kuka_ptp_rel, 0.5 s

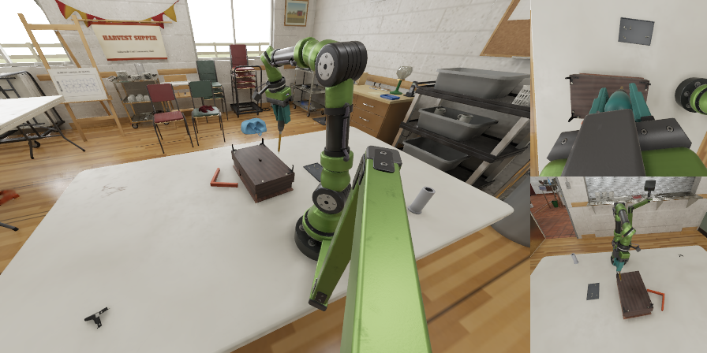R joints 11 6 -30 92 -43 96 47, 254 -285 303, -16 -26 -95, -91 42 3, 39. Camera 16 421 561, 33 -73 -60, -91 -41 0

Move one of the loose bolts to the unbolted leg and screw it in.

PTP_REL {A1 -4.00, A2 -21.80, A3 5.99, A4 23.90, A5 -7.45, A6 -13.45, A7 -1.43}
GRIP(28.5)
